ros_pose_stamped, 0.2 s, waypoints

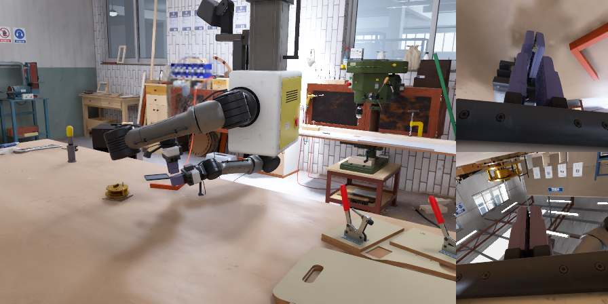R 400 -14 69, 67 71 -21, -73 68 0, 2. L 401 -14 117, -12 -9 -99, 73 -68 -2, 14. Base. Camera -440 1363 557, 39 -90 -22, -92 -40 1
right_pose: {position: {x: 0.4001, y: -0.0141, z: 0.0694}, orientation: {x: -0.310, y: 0.713, z: 0.249, w: 0.577}}
right_gripper: {position: 0.0020}
left_pose: {position: {x: 0.4007, y: -0.0142, z: 0.1173}, orientation: {x: 0.914, y: 0.397, z: -0.074, w: 0.019}}
left_gripper: {position: 0.0141}
base: {forward: 0.0000, left: 0.0000, turn_left: 0.000}

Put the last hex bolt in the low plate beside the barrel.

right_pose: {position: {x: 0.3999, y: -0.0142, z: 0.0694}, orientation: {x: -0.310, y: 0.713, z: 0.249, w: 0.577}}
right_gripper: {position: 0.0034}
left_pose: {position: {x: 0.3995, y: -0.0151, z: 0.1133}, orientation: {x: 0.914, y: 0.398, z: -0.074, w: 0.019}}
